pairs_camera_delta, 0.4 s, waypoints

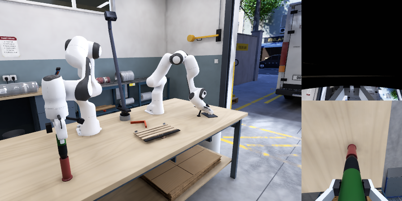R -410 175 800, 2 97 24, 55 19 -81, 37. L 564 122 1719, 68 59 43, -39 -20 90, 6. Camera 1316, -3 -97 -23

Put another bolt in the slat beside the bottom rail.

R: position x=+1 y=+1 z=+0 rotation rx=-0.5 ry=+0.4 rz=-0.1 grip=-37 | L: position x=-11 y=-27 z=-17 grip=-6
